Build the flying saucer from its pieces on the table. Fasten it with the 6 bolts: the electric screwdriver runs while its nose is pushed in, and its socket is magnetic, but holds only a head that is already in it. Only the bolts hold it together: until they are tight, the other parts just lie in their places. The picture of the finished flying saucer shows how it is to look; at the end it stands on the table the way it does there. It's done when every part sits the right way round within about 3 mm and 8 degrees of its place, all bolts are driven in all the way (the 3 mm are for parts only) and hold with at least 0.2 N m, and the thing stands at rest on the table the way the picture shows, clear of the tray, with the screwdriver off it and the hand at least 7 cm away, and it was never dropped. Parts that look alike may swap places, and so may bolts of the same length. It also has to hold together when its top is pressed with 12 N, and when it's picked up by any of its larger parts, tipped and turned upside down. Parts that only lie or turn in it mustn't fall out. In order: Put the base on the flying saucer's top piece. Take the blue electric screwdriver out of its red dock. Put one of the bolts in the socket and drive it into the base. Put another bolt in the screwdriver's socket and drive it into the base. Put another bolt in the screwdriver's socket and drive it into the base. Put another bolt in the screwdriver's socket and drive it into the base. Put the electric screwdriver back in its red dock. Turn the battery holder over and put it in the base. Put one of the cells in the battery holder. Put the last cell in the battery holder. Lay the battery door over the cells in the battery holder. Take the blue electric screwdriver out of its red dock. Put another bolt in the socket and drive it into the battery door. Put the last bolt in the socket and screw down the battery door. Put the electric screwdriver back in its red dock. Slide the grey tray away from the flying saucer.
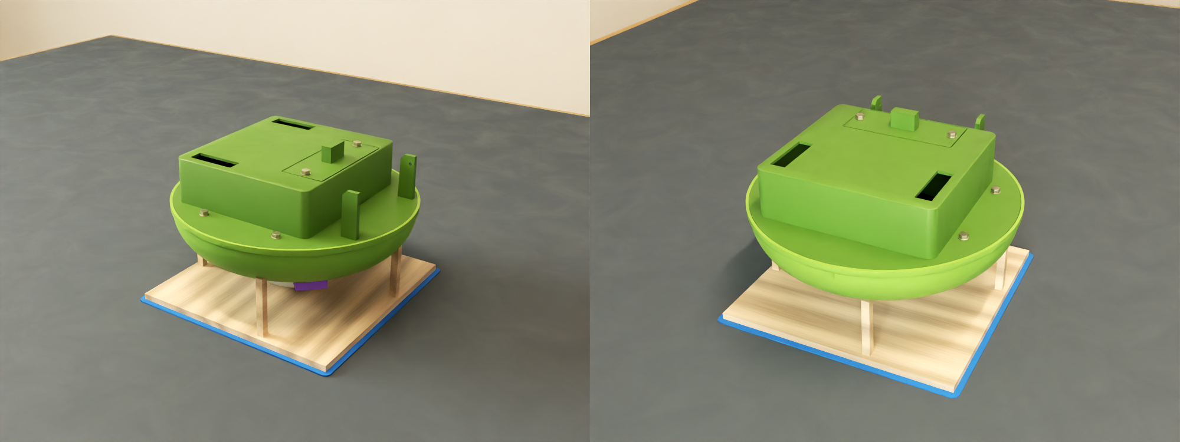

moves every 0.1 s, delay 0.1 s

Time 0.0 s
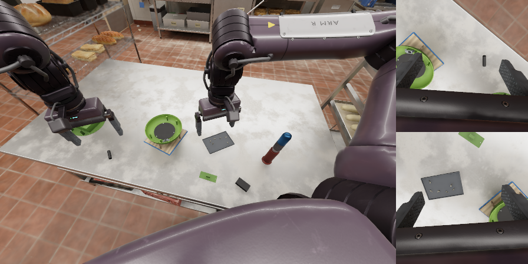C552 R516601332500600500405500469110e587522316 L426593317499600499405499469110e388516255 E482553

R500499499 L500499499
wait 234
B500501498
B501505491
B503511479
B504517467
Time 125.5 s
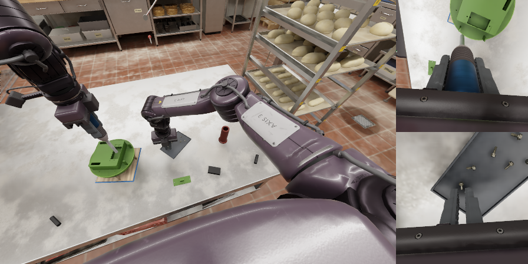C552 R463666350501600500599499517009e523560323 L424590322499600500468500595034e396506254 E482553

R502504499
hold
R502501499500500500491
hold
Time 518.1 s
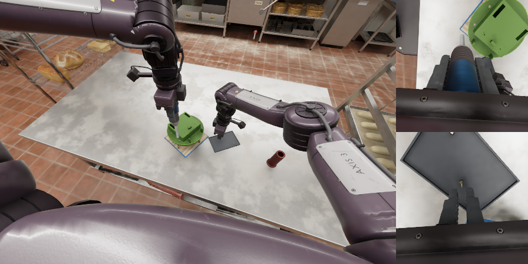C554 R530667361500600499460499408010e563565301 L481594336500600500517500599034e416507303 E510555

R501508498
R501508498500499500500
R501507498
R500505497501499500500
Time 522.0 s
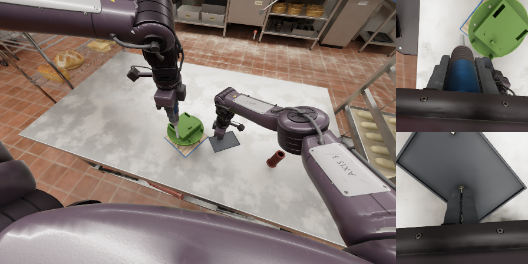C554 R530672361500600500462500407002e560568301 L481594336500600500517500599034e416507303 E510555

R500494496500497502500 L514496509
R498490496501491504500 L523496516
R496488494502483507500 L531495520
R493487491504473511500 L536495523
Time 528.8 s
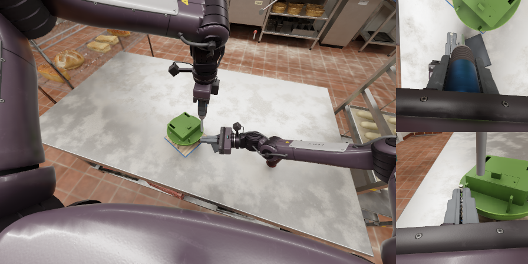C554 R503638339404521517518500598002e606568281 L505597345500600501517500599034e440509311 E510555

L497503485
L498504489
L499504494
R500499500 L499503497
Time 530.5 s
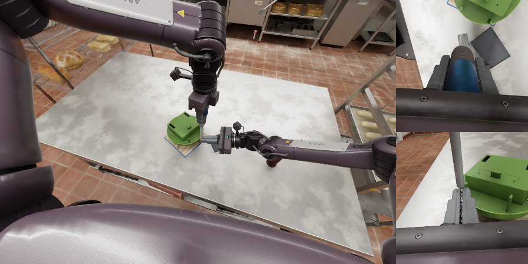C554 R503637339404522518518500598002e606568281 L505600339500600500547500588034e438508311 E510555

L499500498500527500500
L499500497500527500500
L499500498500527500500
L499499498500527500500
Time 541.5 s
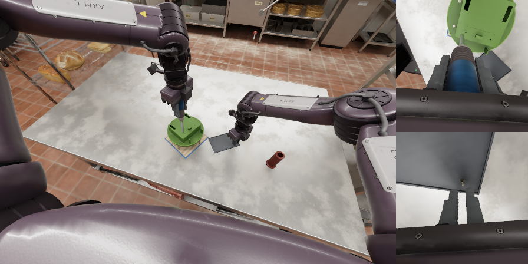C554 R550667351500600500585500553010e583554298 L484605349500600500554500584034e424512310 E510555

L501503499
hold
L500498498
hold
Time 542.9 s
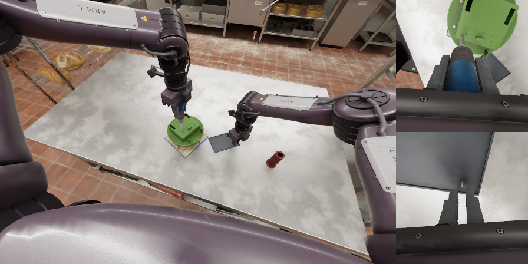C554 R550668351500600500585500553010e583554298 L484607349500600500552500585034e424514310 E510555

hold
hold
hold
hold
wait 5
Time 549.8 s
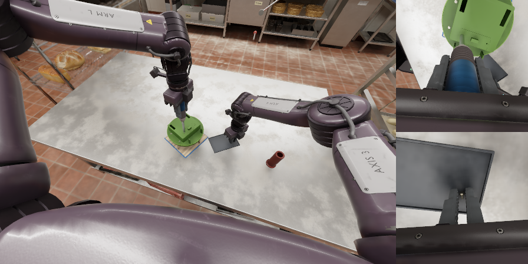C554 R548673357500600500586500552010e574560300 L485609352501600501552499586034e425516312 E510555

L501500497
L503501498
hold
hold
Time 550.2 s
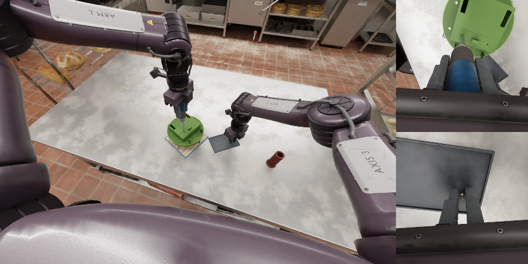C554 R548673357500600500586500552010e575560301 L485609352500600501552499586034e426516312 E510555

hold
R500497499
R500494499
R502491497
R504490493
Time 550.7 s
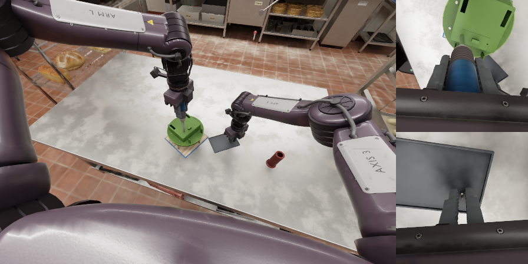C554 R548672357500600500586500552010e575559301 L485609352500600501552500586034e426516312 E510555

R504491492
R504492494
R502495496
hold
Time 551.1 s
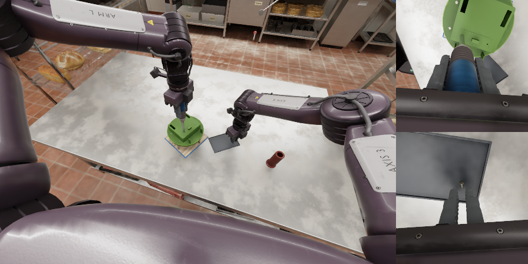C554 R549668355500600500586500552010e579556300 L485609352499600501552500586034e426516312 E510555

hold
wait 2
R501499498
hold
hold
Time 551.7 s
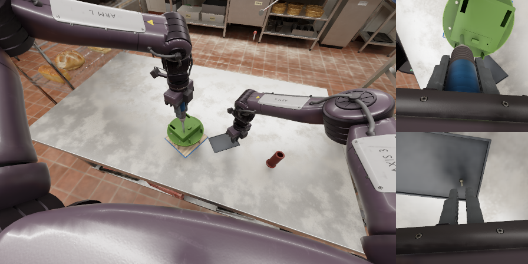C554 R549668354500600500586500552010e580556300 L485609352499600501552500586034e426516312 E510555

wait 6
L501499498
L501496498
L501495498
hold
L500498498
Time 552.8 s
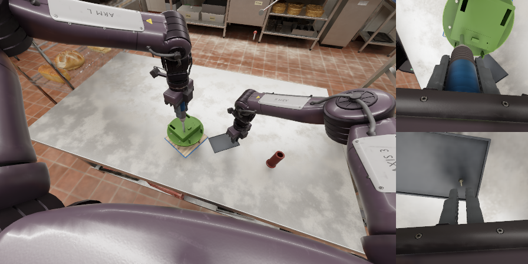C555 R549668354500600500586500552010e580555299 L485608352500600500552500586034e426515312 E510555

L500500499
L500501499
L500500498
L501499498
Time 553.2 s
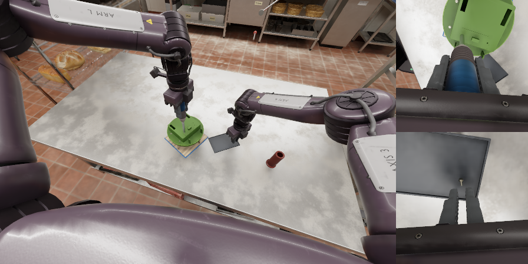C554 R549668354500600500586500552010e580555299 L485609352500600500552500586034e426516312 E510555

L501498499
L501498500
L499498500
hold
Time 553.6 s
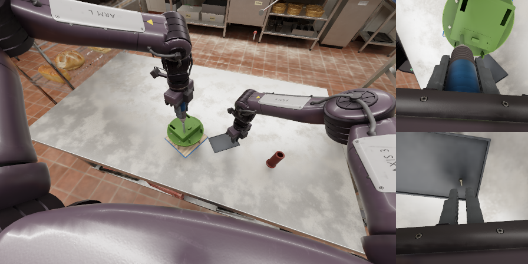C554 R549668354500600500586500552010e580555299 L485609352500600500552500586034e426516312 E510555

L498498497
L499499496
L501498496
L502498497
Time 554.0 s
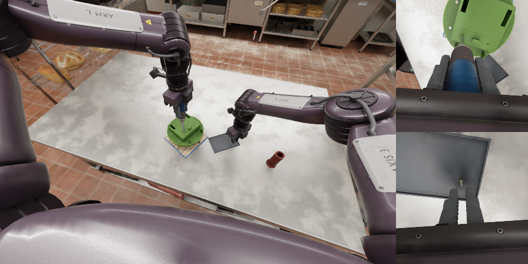C554 R549668354500600500586500552010e580555299 L485609352500600501552499586034e425516312 E510555

L503499499
L502499501
L500498502
L498499501
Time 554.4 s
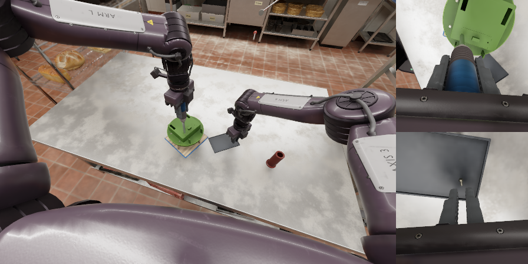C554 R549668354500600500586500552010e580555299 L486609352500600500552500586034e426516312 E510555

L497499499
L497499497
L498499495
L501499495
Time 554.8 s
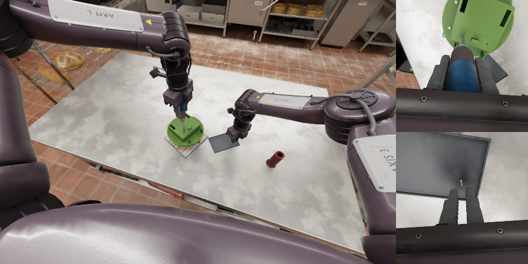C554 R549668354500600500586500552010e580555299 L485609352500600501552499586034e425516312 E510555

L503499497
L504499499
L502500500
L499500500
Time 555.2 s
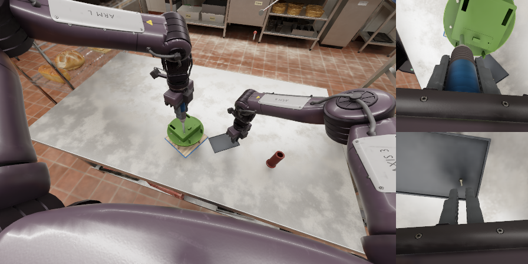C554 R549668354500600500586500552010e580555299 L485609351500600500552500586034e426516312 E510555

L498501500
hold
hold
hold
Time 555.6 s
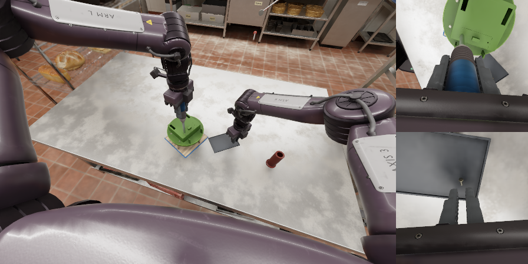C554 R549668354500600500586500552010e580556300 L485609352501600500552500586034e425516313 E510555

hold
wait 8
L500500499
L500498499
L499496499
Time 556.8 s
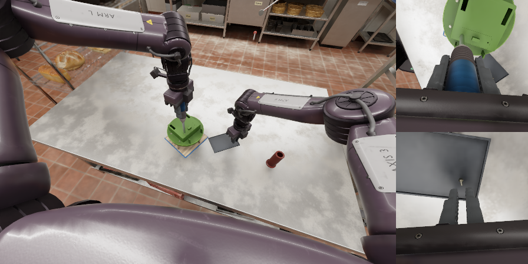C554 R549668354500600500586500552010e580556300 L485609352500600500552500586034e426516312 E510555

R500499499 L498493496
L498491493
L498493493e501495498
L498495494
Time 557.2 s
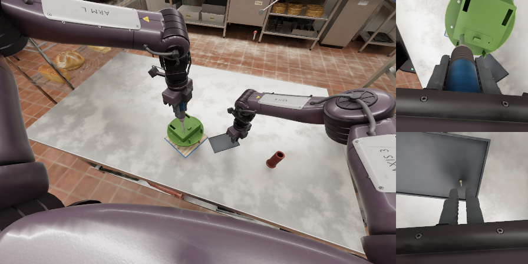C555 R549668354500600500586500552010e580555299 L484607350500600501552499586034e424515311 E510555

L499497495
hold
hold
hold
hold
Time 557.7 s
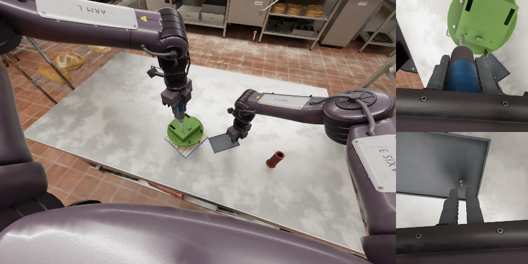C554 R549668354500600500586500552010e580556299 L484607349500600500552500586034e424514310 E510555

hold
hold
hold
hold
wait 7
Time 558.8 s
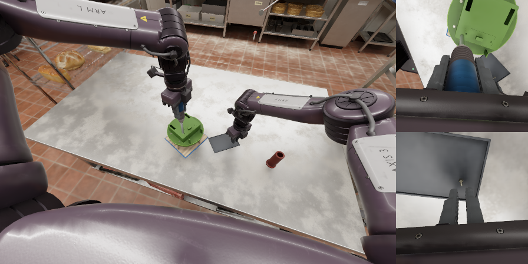C554 R549668354500600500586500552010e580556299 L484607349500600500552500586034e424514310 E510555

hold
hold
hold
hold
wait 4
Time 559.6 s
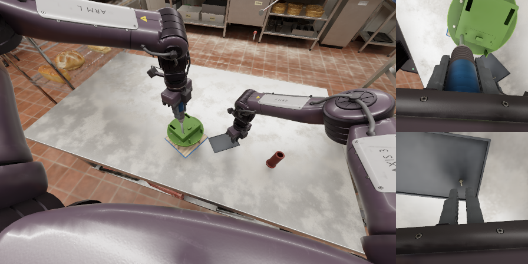C554 R549668354500600500586500552010e580556299 L484607349500600500552500586034e424514310 E510555

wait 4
L501499500
L502500502
L502501503
L502501503
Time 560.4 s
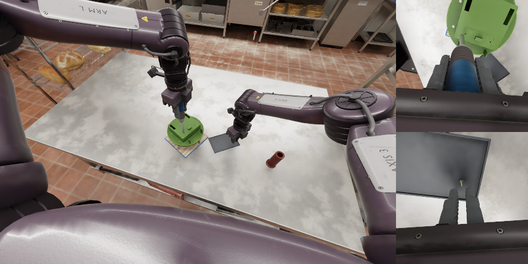C554 R549668354500600500586500552010e580556299 L484607350500600500552500586034e424514311 E510555

L502501502
L501501501
L500501500
L500501499
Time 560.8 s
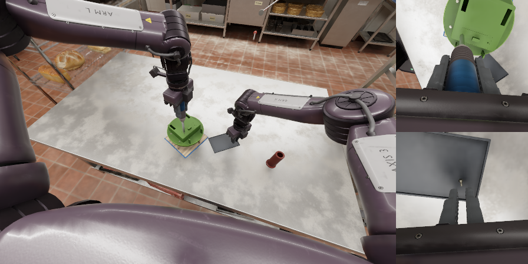C554 R549668354500600500586500552010e579556299 L485608351500600500552500586034e425515312 E510555

hold
L501499499
L501499499
L500499498
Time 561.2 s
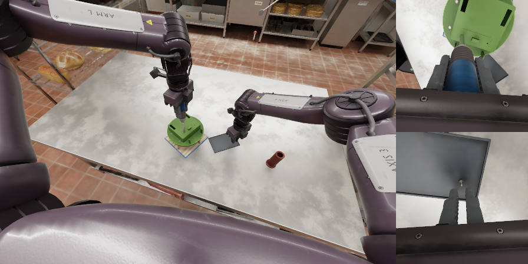C554 R549668354500600500586500552010e580556299 L485609352500600500552500586034e426515312 E510555

L499499498
L499498497
L500498497
L502498498
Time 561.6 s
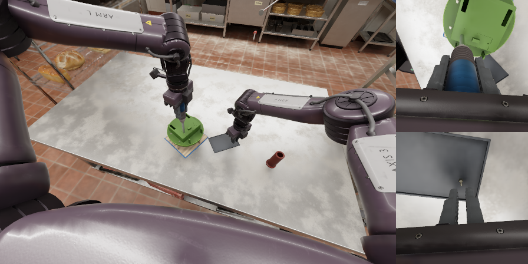C554 R549668354500600500586500552010e580556299 L485609351500600501552499586034e425516312 E510555

hold
L502498500
L501498501
L499498500
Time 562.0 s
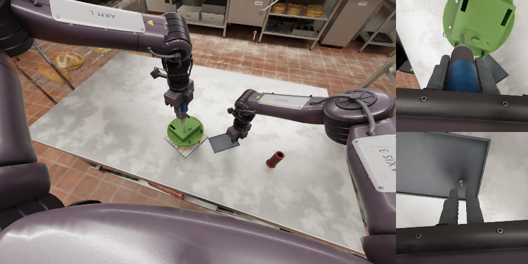C554 R549668354500600500586500552010e580556299 L485609352500600500552500586034e426516312 E510555

L498499499
L497499497
L498499496
L501499496
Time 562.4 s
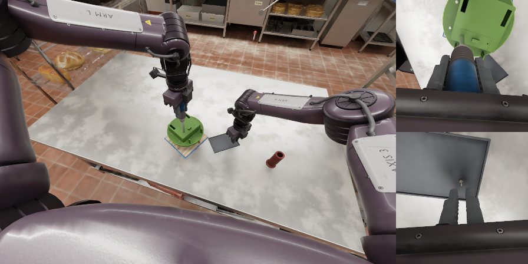C554 R549668354500600500586500552010e580556299 L485609352501600501552499586034e425516312 E510555

L503499497
L504499499
L503499501
L500499502
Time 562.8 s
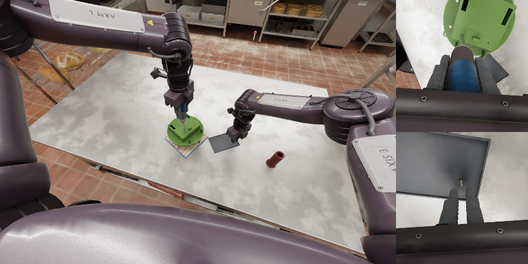C554 R549668354500600500586500552010e579556300 L486609351500600500552500586034e426516312 E510555

L498499501
L498500499
L499501497
hold
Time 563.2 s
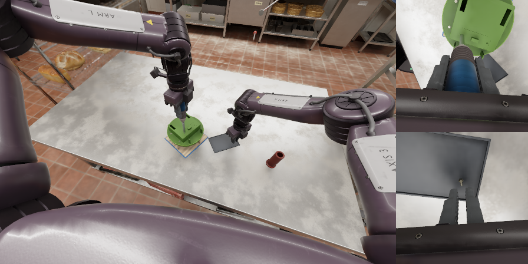C554 R549668354500600500586500552010e579556300 L485609352501600500552499586034e426516312 E510555

hold
hold
hold
hold
hold
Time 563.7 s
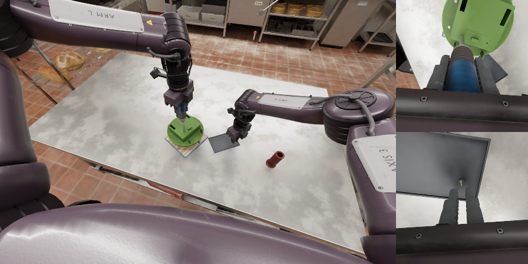C554 R549668354500600500586500552010e579556300 L485609352501600501552499586034e426516312 E510555

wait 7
L499500497
L499497498
L499495498
hold
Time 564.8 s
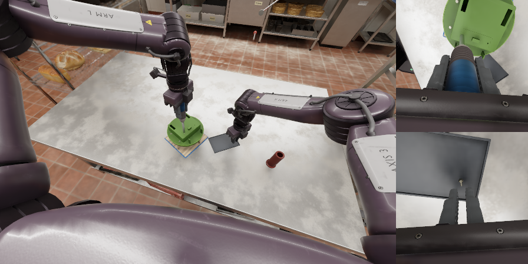C554 R549668354500600500586500552010e580556299 L485609352500600500552500586034e425516312 E510555

hold
L500500498
L500501499
hold
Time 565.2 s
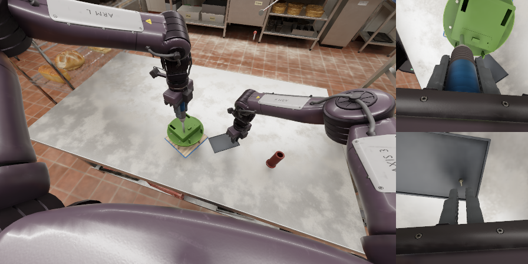C554 R549668354500600500586500552010e580556299 L485609352500600500552500586034e425516312 E510555

L500499498
hold
L501498497
L502498499
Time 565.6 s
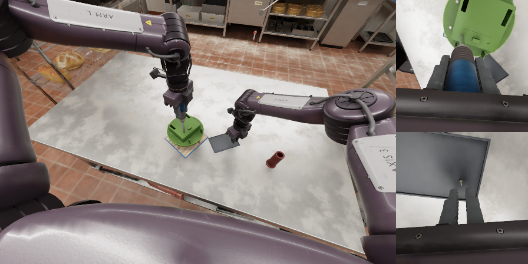C554 R549668354500600500586500552010e580556299 L485609351500600501552499586034e425516312 E510555

hold
L500499500
L498499500
L497499499
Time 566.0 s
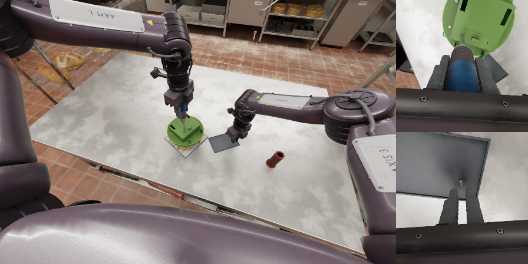C554 R549668354500600500586500552010e579556299 L485609352500600500552500586034e426516312 E510555

L498499497
L499499496
L501499496
L503499498
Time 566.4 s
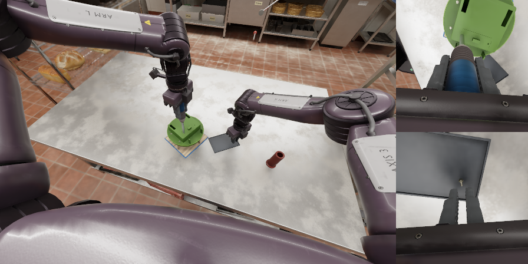C554 R549668354500600500586500552010e580556299 L485609351500600501552499586034e425516312 E510555

L504499499
L502499501
L500499502
L498499501
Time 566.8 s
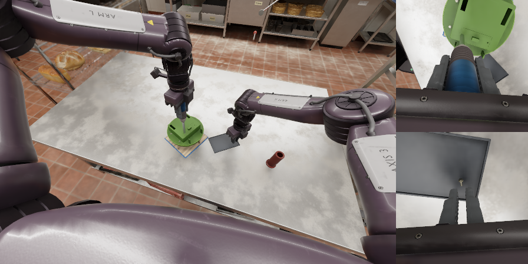C554 R549668354500600500586500552010e579556299 L485609352500600500552500586034e426516312 E510555

L496499499
L496499496
L499499495
L501500497
